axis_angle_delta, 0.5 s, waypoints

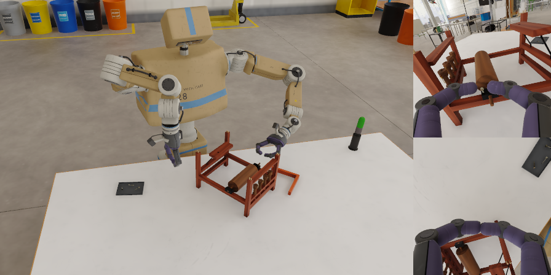R 444 -234 239, 0 0 -100, -100 -3 0, 0, tips 0 -9 124, 0 5 122. L 439 179 134, 33 -92 -22, -94 -30 -15, 13, tips 0 15 131, 0 -14 130. Base. Camera 1350 -554 1006, -74 37 -56, 45 89 1

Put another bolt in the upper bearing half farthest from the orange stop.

right position: -4.2 -2.5 -3.7; rotation: -0.01 0.00 -1.00 34.0; gripper: 1.2; thumb: 0.0 -0.6 0.5; index: 0.0 0.9 0.8
left position: -2.4 1.6 4.4; rotation: 0.94 -0.22 -0.26 32.6; gripper: 1.3; index: 0.0 0.0 0.0
